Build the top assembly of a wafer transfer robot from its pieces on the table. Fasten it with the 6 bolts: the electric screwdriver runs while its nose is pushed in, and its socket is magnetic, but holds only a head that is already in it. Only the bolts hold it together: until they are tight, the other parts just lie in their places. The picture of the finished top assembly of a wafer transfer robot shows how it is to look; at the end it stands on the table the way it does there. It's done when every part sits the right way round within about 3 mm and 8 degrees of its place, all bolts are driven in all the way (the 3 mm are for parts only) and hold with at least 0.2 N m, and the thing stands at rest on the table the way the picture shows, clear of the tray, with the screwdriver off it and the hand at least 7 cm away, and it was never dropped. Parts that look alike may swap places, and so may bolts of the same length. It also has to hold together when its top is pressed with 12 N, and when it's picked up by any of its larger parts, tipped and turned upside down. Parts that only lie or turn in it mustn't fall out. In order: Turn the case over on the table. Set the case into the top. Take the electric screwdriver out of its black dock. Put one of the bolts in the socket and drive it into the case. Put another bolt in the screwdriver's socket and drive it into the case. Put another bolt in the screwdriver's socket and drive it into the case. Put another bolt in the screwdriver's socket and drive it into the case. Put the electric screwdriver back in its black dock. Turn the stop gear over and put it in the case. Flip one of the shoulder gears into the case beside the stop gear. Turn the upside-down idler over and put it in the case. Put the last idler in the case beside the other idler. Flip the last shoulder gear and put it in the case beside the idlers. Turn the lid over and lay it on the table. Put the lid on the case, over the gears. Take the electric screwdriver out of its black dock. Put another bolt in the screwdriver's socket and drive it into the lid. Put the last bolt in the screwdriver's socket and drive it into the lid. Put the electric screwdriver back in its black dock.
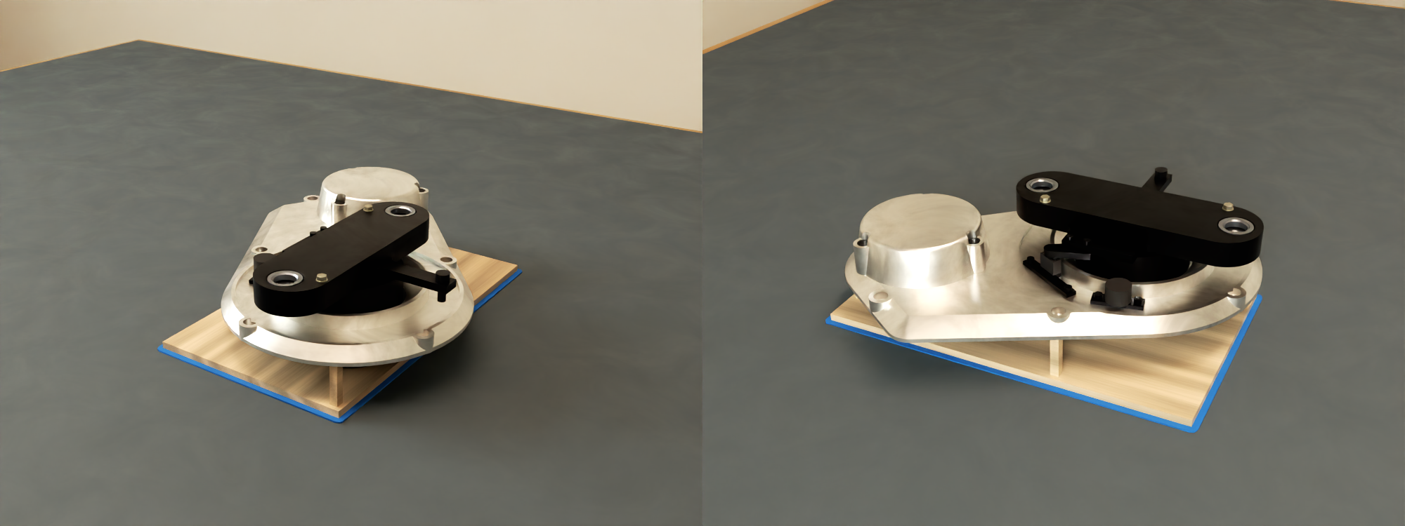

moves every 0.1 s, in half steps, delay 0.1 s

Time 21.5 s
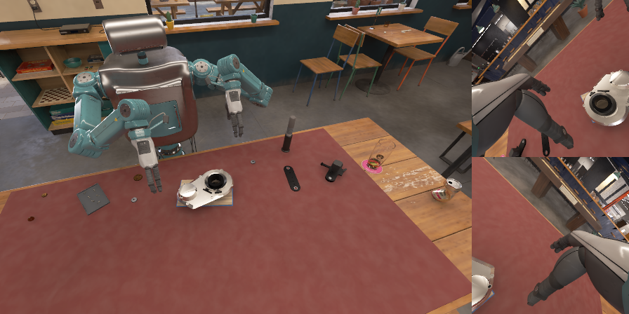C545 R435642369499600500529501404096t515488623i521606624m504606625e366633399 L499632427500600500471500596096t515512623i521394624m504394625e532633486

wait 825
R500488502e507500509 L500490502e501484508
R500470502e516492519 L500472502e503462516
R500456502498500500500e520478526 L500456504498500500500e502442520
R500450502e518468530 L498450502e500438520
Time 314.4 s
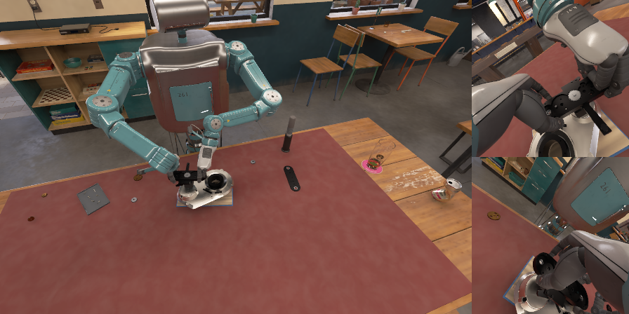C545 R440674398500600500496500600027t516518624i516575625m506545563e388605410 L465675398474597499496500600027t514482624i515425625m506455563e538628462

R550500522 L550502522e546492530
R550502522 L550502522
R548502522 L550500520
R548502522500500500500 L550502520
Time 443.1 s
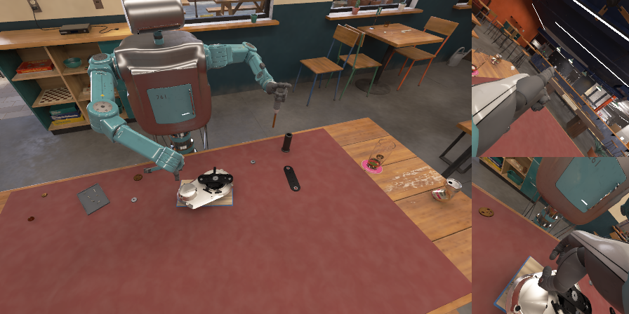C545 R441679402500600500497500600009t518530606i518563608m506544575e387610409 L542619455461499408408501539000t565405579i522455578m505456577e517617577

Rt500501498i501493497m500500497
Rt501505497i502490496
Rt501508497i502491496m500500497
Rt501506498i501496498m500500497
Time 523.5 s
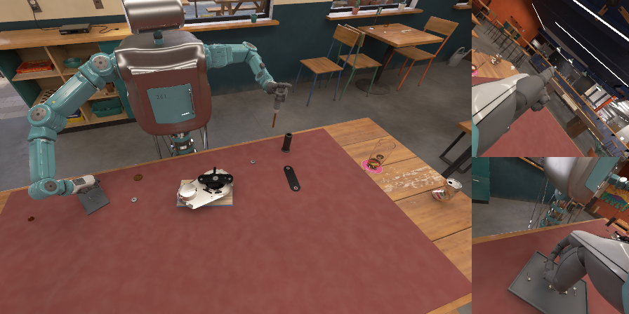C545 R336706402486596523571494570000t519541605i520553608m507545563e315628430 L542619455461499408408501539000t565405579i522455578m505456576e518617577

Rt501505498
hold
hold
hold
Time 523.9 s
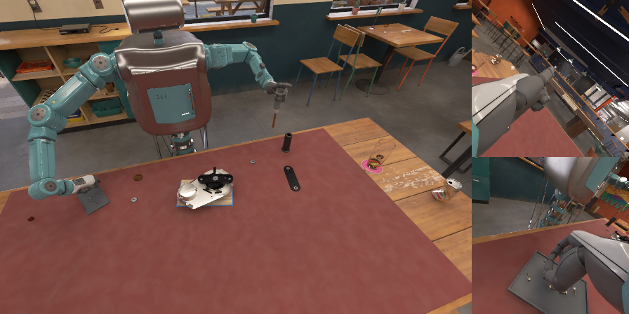C545 R336706402486596523571494570000t520541606i520553608m507545563e315628430 L542619455461499408408501539000t565405579i522455578m505456576e518617577

hold
hold
hold
hold
hold
hold
hold
hold
hold
hold
hold
hold
hold
Rt500505497
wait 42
Ri500495498
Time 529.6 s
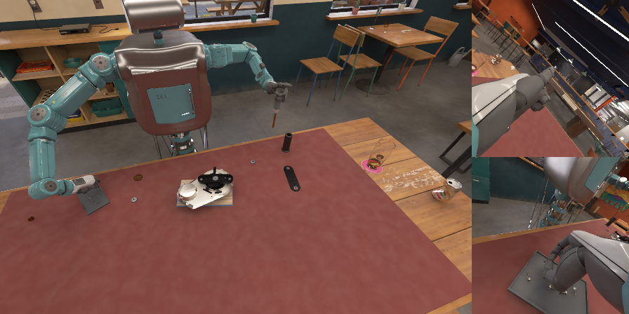C545 R336706402486596523571494570000t519541606i520553608m507545563e315628430 L542619455461499408408501539000t565405579i522455578m505456576e518617577

hold
hold
hold
hold
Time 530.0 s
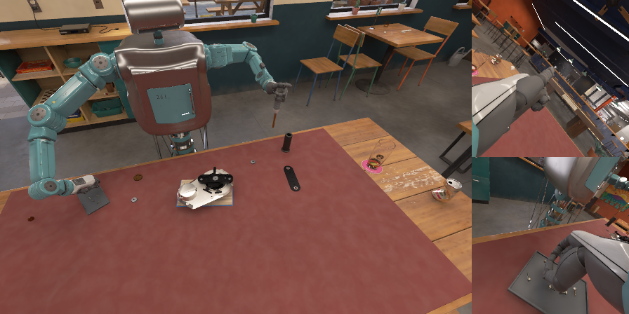C545 R336706402486596523571494570000t519541606i519553608m507545563e315628430 L542619455461499408408501539000t565405579i522455578m505456576e518617577

hold
hold
hold
hold
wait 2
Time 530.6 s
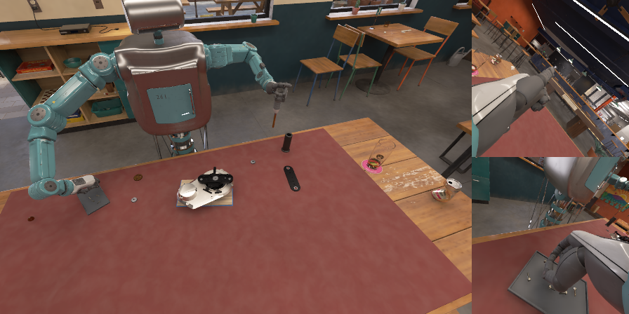C545 R336706402486596523571494570000t519541606i519553608m507545563e315628430 L542619455461499408408501539000t565405579i522455578m505456576e518617577

hold
hold
Rt500506496
hold
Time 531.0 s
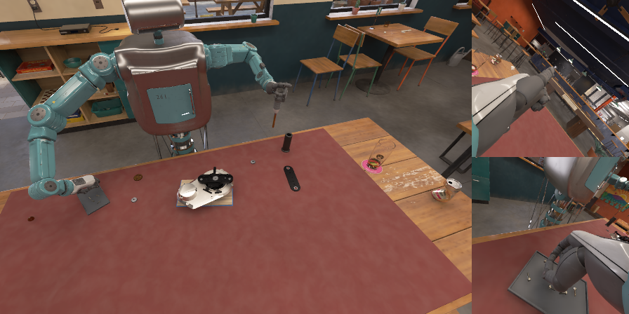C545 R336706402486596523571494570000t519541606i519553608m507545563e315628430 L542619455461499408408501539000t565405579i522455578m505456576e518617577

hold
hold
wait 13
Rt500505496
hold
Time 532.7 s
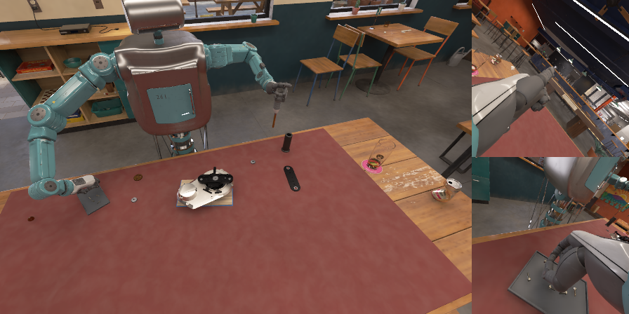C545 R336706402486596523571494570000t519541606i519553608m507545563e315628430 L542619455461499408408501539000t565405579i522455578m505456576e518617577

hold
hold
hold
hold
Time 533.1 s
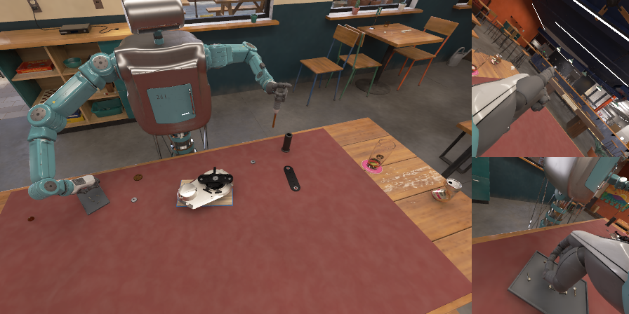C545 R336706402486596523571494570000t519540606i519553608m507545563e315628430 L542619455461499408408501539000t565405579i522455578m505456576e518617577

hold
Ri501496497
hold
Rt500506497
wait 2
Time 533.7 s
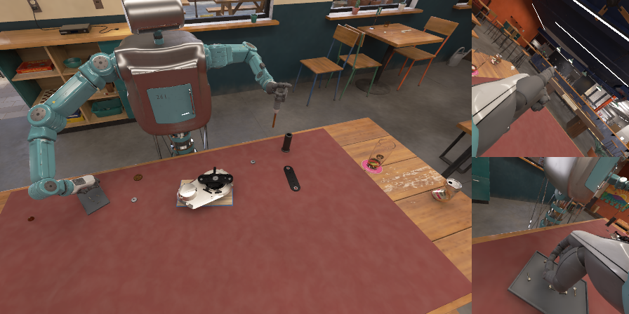C545 R336706402486596523571494570000t519541605i519553608m507545563e315628430 L542619455461499408408501539000t565405579i522455578m505456576e518617577

Rt500505497
hold
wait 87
Re501516508
Re503526514
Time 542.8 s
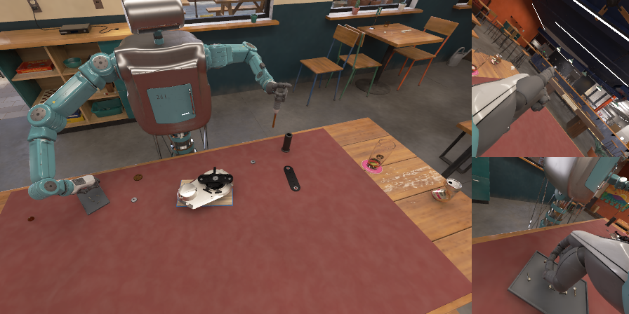C545 R336706402486596523571494570000t518541606i519553608m507545563e315628430 L542619455461499408408501539000t565405579i522455578m505456576e518617577

Re505528514
Re505528512
R500500500e507530513
Re509530513
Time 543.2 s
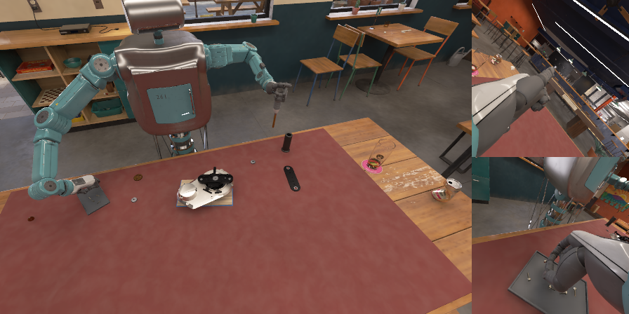C545 R336706402486596523571494570000t518541606i519553608m507545563e316634433 L542620455461500408408501539000t565405579i522455578m505456576e518617577

Re513530513
Re515530513
Re517530511
Re519530512
